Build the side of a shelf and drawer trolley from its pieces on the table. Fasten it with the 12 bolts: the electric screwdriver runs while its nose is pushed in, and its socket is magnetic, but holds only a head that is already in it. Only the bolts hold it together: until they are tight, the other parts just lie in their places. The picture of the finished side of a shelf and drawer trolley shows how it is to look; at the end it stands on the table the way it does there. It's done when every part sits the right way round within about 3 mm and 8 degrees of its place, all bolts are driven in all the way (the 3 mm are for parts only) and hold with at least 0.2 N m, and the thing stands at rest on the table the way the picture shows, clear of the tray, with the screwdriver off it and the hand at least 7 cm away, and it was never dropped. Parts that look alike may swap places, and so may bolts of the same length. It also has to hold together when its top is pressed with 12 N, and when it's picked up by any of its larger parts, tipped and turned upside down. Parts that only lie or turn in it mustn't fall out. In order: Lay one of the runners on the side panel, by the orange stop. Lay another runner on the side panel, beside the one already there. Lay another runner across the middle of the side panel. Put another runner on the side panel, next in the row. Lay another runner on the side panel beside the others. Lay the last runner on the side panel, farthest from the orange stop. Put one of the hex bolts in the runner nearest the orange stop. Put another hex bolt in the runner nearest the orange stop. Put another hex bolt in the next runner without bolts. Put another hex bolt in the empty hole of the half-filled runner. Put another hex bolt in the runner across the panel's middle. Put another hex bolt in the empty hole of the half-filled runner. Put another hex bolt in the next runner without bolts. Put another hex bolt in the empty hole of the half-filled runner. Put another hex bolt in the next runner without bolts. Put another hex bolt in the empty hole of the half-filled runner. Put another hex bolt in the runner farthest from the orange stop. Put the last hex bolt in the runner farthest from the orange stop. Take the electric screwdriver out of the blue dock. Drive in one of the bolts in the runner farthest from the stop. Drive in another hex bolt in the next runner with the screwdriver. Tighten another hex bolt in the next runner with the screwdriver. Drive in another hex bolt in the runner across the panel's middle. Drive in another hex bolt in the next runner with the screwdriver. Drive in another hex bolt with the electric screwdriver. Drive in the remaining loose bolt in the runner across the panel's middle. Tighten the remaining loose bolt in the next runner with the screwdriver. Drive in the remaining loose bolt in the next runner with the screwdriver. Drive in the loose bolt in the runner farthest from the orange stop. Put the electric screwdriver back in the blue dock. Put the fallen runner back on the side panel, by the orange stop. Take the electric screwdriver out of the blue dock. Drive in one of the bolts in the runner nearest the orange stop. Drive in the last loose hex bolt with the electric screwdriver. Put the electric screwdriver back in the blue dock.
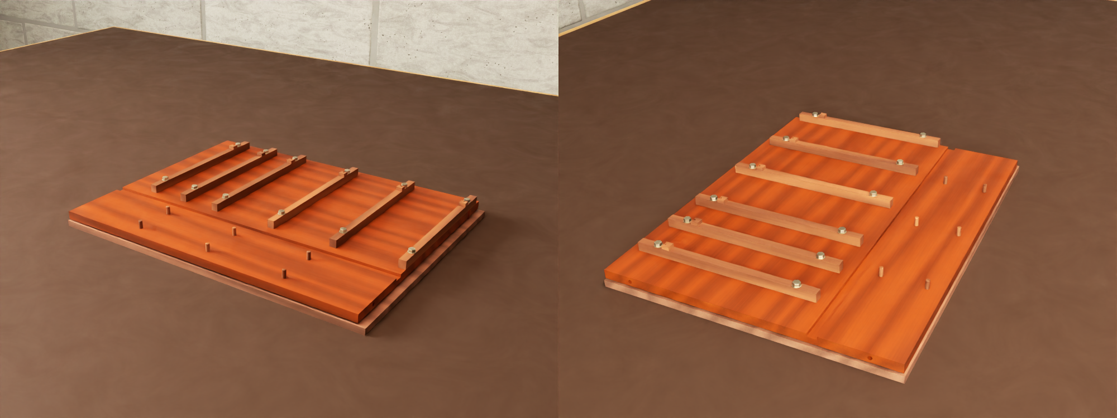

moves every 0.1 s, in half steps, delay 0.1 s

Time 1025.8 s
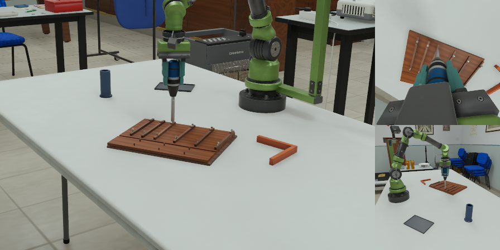C519 R491613662499600500599501515038e548525706

R502508501
hold
hold
R502508501
R500510500
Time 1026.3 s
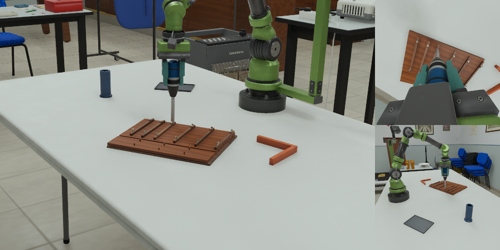C519 R491613662499600500599501515038e548525706

hold
hold
hold
hold
R502504499
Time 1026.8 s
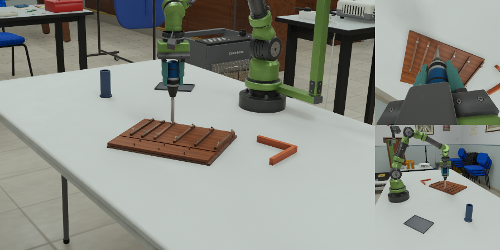C519 R491613662500600500599500515038e548525706

R504498499
hold
R502502501
hold
hold
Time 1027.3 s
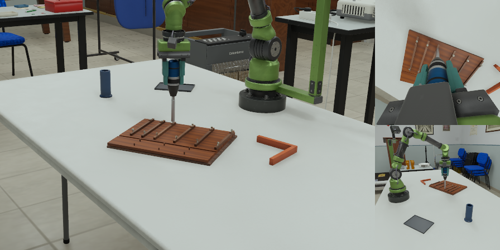C519 R491612661500600500599500515038e548525706

hold
hold
hold
hold
hold
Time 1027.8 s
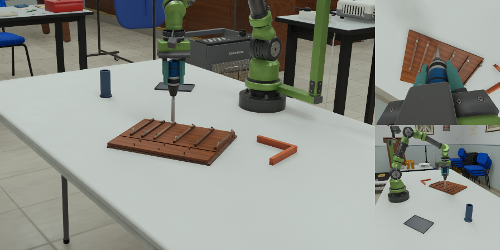C519 R491612661500600500599500515038e548525706

hold
hold
hold
hold
hold
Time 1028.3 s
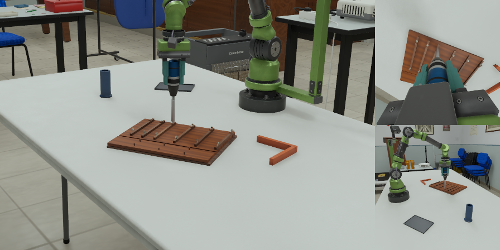C519 R491612661500600500599500515038e548525706

hold
hold
hold
hold
R500502500
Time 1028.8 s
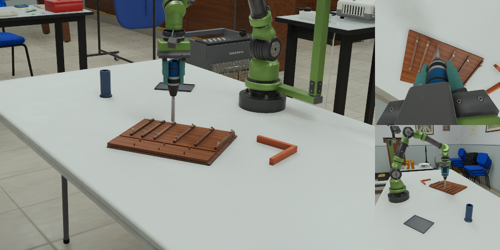C519 R491612661500600500599500515038e548525706

R500500500
hold
hold
hold
hold
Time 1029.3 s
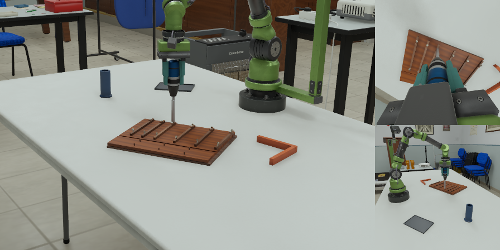C519 R491612661500600500599500515038e548525706

hold
hold
hold
hold
hold
hold
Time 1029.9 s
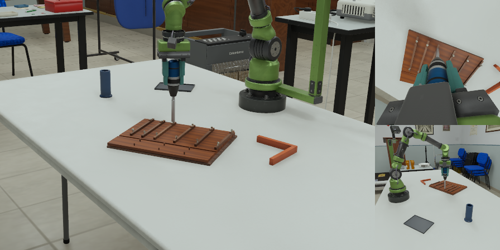C519 R491612661500600500599500515038e548525706

hold
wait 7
R499500502
R499502502
R499506502
R499508502
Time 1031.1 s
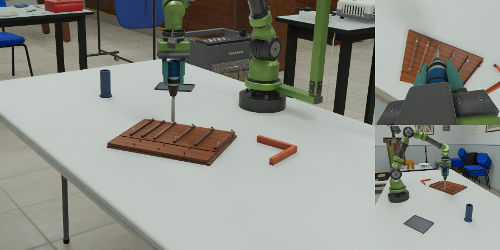C519 R491613661500600499599500515038e548525706

R499508502
hold
hold
R498506501
hold
